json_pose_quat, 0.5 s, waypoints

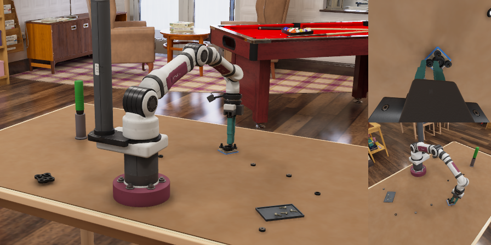R 519 -65 35, -10 -4 -99, -99 -10 10, 16. Camera -1351 -843 701, 85 44 -28, 46 -89 1
{"arm": {"position": [0.519, -0.065, 0.035], "rotation": [0.047, 0.741, -0.670, -0.025], "gripper": 0.016}}

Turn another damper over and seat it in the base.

{"arm": {"position": [0.517, -0.065, 0.033], "rotation": [0.018, 0.750, -0.661, -0.007], "gripper": 0.000}}
